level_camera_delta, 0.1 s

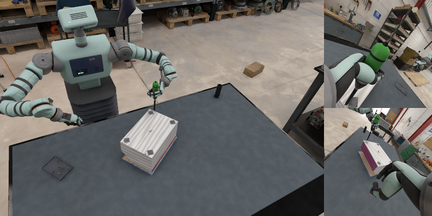R -394 854 748, -1 98 20, 100 -1 7, 4, tips 15 27 91, 15 51 92, 6 36 62. L -33 831 990, -91 24 -34, -36 -6 93, 0, tips 13 -35 103, 17 -40 103, 4 -38 102. Base. Camera 1151, 4 69 72, 100 -5 0

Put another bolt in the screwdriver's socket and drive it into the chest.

R500500500500500500501t500501499i500500500m500500500 L500501500500500501500t506482492i498521487m500502499 B500500500
